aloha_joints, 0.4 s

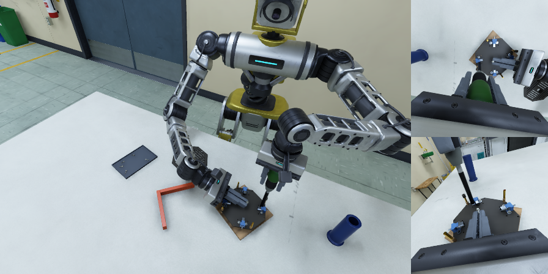R joints 32 19 -44 80 -83 55 -71, 465 43 36, 5 93 -37, 100 -6 0, 3. L joints 79 29 -73 97 -99 102 55, 453 103 158, 2 0 -100, -17 -99 0, 36. Torso joints 360. Base. Camera 856 24 658, -70 -21 -68, -32 95 4
[1.381, 0.514, -1.281, 1.693, -1.725, 1.773, 0.966, 0.33, 0.555, 0.339, -0.762, 1.388, -1.454, 0.966, -1.241, 0.02, 0.360, 0.000, 0.000, 0.000]

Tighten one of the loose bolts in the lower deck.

[1.397, 0.511, -1.270, 1.689, -1.706, 1.791, 0.966, 0.24, 0.554, 0.337, -0.769, 1.374, -1.463, 0.967, -1.244, 0.05, 0.359, 0.000, 0.000, 0.000]
